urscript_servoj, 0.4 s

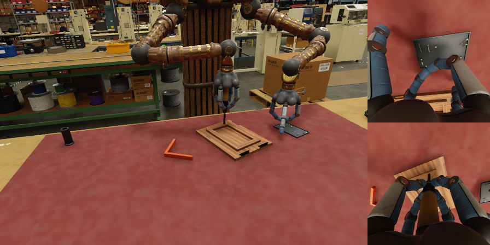R joints 39 69 -96 115 69 -95 32, 556 -79 139, -3 -1 -100, 71 70 -3, 24, tips 0 -22 178, 24 -3 178, 3 21 178, -20 2 178. L joints 50 70 -105 102 67 -80 -67, 632 216 42, 0 0 -100, 56 83 0, 0, tips 0 7 162, 123 0 173, 0 -8 162, -125 0 172. Torso joints 360. Base. Camera 1594 -454 589, -89 13 -44, 17 98 -5
servoj([0.6803, 1.1977, -1.6767, 2.0125, 1.2130, -1.6529, 0.5614]) # right
rq_move(223) # right
set_thumb([0.000, -0.022, 0.178]) # right
set_index([0.024, -0.003, 0.178]) # right
set_middle([0.003, 0.021, 0.178]) # right
set_ring([-0.020, 0.002, 0.178]) # right
servoj([0.8757, 1.2188, -1.8411, 1.7883, 1.1616, -1.3942, -1.1684]) # left
rq_move(255) # left
set_thumb([0.000, 0.007, 0.162]) # left
set_index([0.123, 0.000, 0.173]) # left
set_middle([0.000, -0.008, 0.162]) # left
set_ring([-0.125, 0.000, 0.172]) # left
set_torso([0.360])
set_base([0.000, 0.000, 0.0000])

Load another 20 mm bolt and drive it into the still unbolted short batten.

servoj([0.6811, 1.1927, -1.6871, 2.0089, 1.2019, -1.6477, 0.5615]) # right
rq_move(243) # right
set_thumb([0.001, 0.005, 0.161]) # right
set_index([-0.014, 0.004, 0.152]) # right
set_middle([-0.003, -0.014, 0.152]) # right
set_ring([0.017, -0.004, 0.152]) # right
servoj([0.8752, 1.2193, -1.8403, 1.7878, 1.1630, -1.3949, -1.1687]) # left
set_thumb([0.000, 0.006, 0.161]) # left
set_index([0.123, 0.000, 0.174]) # left
set_middle([0.000, -0.004, 0.159]) # left
set_ring([-0.123, 0.000, 0.174]) # left
set_base([0.000, 0.000, -0.0005])
